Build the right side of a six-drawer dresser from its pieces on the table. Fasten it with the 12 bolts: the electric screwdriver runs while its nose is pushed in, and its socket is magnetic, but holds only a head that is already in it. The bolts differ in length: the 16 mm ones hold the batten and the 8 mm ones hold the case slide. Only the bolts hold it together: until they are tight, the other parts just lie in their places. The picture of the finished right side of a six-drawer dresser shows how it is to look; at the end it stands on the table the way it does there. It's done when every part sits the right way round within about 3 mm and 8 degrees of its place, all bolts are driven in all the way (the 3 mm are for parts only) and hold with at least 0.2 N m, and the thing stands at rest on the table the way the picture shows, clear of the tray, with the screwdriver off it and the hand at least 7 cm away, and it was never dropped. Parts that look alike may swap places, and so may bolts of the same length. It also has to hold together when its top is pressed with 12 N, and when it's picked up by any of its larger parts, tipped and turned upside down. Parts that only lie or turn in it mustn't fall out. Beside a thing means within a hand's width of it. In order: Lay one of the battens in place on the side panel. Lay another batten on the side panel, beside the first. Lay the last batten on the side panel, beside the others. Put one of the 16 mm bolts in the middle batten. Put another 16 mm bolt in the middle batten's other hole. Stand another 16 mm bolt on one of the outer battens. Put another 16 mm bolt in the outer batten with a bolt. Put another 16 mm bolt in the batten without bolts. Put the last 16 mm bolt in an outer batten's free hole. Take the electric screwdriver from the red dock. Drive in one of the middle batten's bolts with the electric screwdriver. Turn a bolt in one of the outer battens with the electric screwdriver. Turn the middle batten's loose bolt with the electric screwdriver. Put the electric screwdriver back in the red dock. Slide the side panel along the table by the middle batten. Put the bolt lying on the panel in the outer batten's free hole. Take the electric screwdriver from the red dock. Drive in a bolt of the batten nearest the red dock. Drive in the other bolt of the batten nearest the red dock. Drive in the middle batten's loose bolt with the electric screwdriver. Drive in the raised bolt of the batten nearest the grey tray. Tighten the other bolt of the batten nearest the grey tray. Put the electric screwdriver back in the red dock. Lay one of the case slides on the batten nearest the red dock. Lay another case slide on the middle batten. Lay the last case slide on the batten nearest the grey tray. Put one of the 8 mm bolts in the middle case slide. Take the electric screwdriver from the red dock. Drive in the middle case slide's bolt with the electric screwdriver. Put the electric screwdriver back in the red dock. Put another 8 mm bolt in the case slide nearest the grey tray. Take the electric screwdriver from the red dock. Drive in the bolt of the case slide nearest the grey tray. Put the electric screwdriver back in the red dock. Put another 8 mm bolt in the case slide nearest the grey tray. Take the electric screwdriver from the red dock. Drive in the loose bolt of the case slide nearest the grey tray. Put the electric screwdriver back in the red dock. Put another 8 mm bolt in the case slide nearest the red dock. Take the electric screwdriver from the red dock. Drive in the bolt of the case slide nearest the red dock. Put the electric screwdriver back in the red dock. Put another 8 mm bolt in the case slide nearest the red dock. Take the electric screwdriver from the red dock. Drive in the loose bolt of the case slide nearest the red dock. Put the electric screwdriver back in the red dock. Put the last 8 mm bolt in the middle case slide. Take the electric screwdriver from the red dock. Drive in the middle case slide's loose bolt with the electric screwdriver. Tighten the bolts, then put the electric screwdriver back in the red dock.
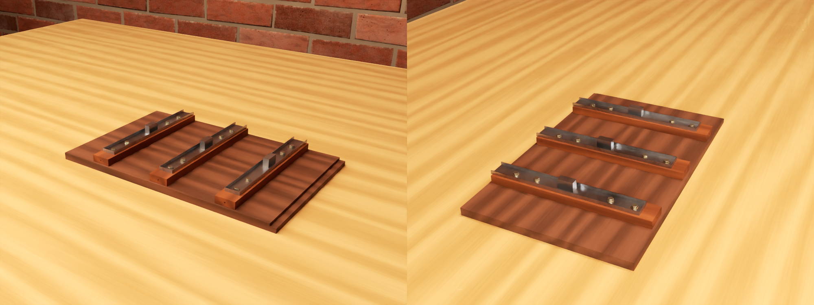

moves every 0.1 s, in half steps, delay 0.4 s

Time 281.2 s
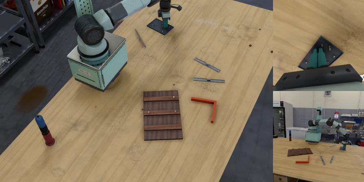C550 R523865690500600500510500400005e503759627

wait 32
R500494500
R498478496499502498500
R500464487500506496500
R503458463500516491500e503438472
R503464435500528485500
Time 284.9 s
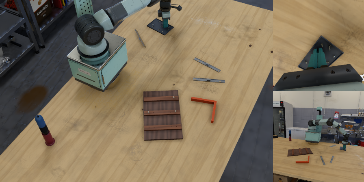C550 R523865690500600500510500400005e503759627

R503468411499538478500
R504468393497546475500
R503470386495548474500
R500472384492550473500
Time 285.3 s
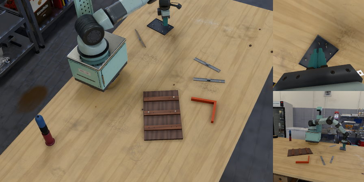C550 R523859687503600500505500400005e503751624

R494474382488550475500
R491476379486552474500
R491478379484554474500
R489480380480554476500
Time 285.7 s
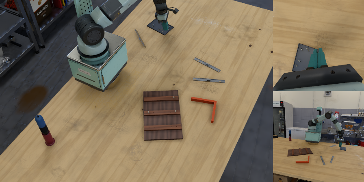C550 R524853666520598496475501403005e497731621

R486482377477554478500
R481484377475554479500
R479486378474554481500
R478488376472554482500
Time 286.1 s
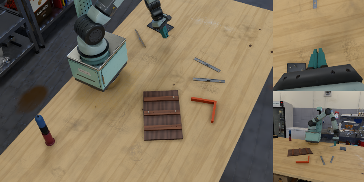C550 R522848642532592478442501418005e486720625

R475490377469556485500
R474492380469556490500
R468494378468558493500
R466496382467556495500
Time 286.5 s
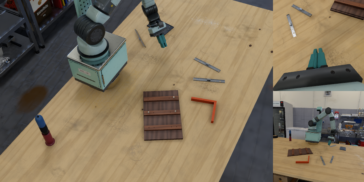C550 R518844617532581451416500446005e483719627

R464498382466556498500
R464498382468556502500
R462502388469556505500
R460504389468556508500
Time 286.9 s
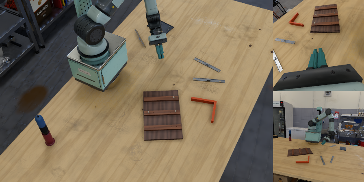C550 R513842592513566426401500483005e489724626

R461508395470554511500
R460512397471554513500
R463514409475548513500
R466518421480542514500
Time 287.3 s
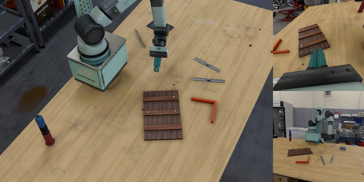C550 R505842568480547414403500523005e500735619

R475526441485532511500
R485532463491520509500
R494532481
R498526495
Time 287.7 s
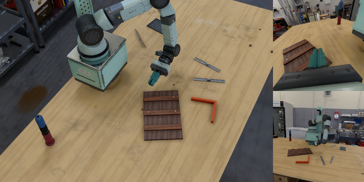C550 R497845547445526421418500557005e512750604

R501516502
R501506502
hold
hold
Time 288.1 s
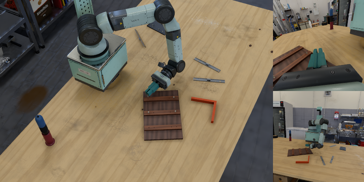C550 R493850538431516430429500570005e516762595

hold
hold
hold
hold
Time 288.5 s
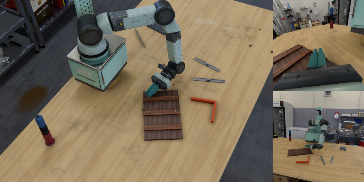C550 R493852538431517430429500570005e516764595

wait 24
R500502500
R500504500
R502506499
R502506499
R502506499
R500504500
R500504500
R500506500
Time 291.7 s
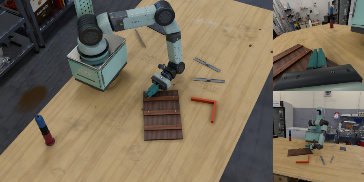C550 R493853538431517430429500570005e516765595

R500508500
R500500500
hold
hold
